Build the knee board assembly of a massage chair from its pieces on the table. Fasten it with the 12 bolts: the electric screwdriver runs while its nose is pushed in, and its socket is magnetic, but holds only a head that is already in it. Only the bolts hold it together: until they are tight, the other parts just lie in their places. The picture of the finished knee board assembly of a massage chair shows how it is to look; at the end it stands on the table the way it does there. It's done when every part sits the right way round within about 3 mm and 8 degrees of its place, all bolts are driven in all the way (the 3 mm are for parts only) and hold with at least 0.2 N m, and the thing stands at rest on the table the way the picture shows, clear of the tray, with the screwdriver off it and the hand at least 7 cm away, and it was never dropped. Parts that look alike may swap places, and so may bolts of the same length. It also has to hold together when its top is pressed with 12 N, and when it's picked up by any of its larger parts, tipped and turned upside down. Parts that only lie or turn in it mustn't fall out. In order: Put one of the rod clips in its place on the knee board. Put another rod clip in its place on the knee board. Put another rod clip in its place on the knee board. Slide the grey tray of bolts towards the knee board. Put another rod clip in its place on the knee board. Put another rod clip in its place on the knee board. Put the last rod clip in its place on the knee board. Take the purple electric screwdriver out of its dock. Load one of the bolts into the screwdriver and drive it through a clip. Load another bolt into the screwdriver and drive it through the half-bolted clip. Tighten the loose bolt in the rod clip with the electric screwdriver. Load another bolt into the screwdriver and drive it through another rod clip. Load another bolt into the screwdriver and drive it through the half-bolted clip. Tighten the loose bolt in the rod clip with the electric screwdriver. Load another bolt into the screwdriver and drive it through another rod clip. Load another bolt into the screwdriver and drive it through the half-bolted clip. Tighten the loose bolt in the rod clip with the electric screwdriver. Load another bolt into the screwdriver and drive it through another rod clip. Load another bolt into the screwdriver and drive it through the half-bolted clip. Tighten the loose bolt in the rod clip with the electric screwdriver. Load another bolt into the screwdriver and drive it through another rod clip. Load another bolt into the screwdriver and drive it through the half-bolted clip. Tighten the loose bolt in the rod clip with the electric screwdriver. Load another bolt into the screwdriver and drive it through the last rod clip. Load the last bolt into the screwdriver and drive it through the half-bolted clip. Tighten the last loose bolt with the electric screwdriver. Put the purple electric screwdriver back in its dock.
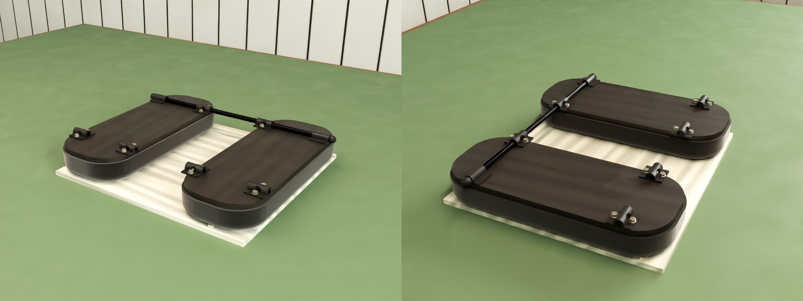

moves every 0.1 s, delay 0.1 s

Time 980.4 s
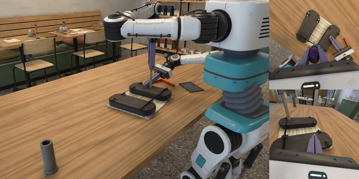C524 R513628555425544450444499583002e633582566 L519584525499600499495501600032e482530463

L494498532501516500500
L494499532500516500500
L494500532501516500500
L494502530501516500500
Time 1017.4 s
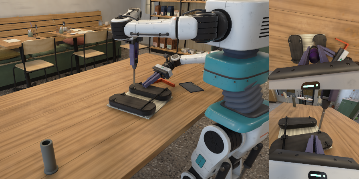C524 R513628555425544450444499583007e633582565 L498593551499600501542500591032e486533478

hold
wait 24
R502501501501500499508
R502492501
R504479503501498498500
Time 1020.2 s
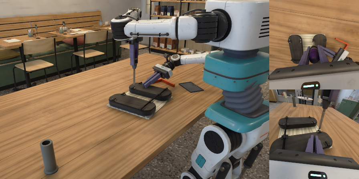C524 R513628555426545451444499583008e633582565 L497593551499600501542500591032e486533478

R509466506502495497500
R518466510504489495500
R527472514507481492500
R532478517509475490500
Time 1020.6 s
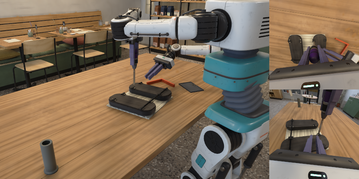C524 R518615558435552445435499576015e635575572 L497593551499600501542500591032e486533478

R534482517510473490500
R535486518512472491500
R535489518513472493500
R535492518513473494500
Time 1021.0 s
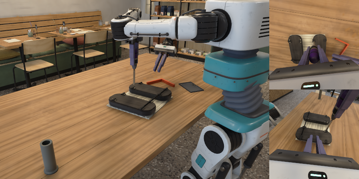C524 R535607567471570435409499540015e623556579 L497593551499600500542500591032e486533478

R536494518514473495500
R537496518515473496500
R536498518515473497500e500482507
R535501517515473499500 Le500499500
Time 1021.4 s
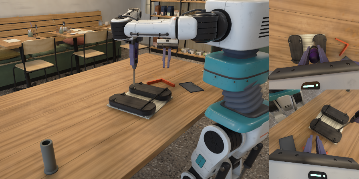C524 R550605575498585447400499502015e620547581 L497593551499600501542500591032e486534478

R535503517514473501500
R534504517514473503500
R533507516514473504500
R531508516513473505500
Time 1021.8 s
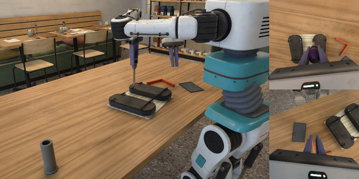C524 R563606582511593466406499466015e626544584 L497593551499600500542500591032e486533477

R530511515512474506500
R530514514512474507500
R529516513511474509500
R527520512509474510500
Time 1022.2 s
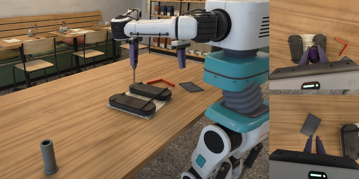C524 R577612589509599492430500428015e647545591 L497593551499600501542500591032e486533477

R526524510508474511500
R522527508507475511500
R519530506506477511500
R514531504504482509500
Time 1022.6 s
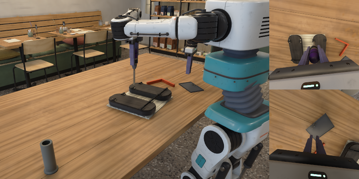C524 R586622592495600503458500409015e662548591 L497593551499600501542500591032e486533477

R508529502502488506500
R503524501501494503500e508506498
R501518500
R501510501
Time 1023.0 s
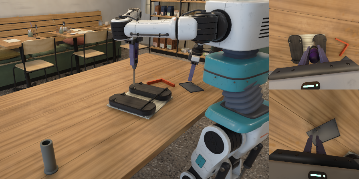C524 R589635593486599504473500404015e672552588 L497593551499600501542500591032e486534478

R500504500500500501500
hold
hold
hold
hold
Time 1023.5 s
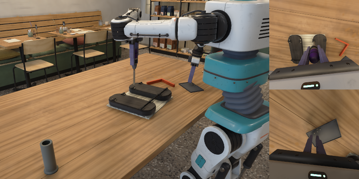C524 R589636593486599504473500404015e672553588 L497593551499600501542500591032e486534478

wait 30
R501501500500500500495
R504505499
R506508499
R504509499
R502508499
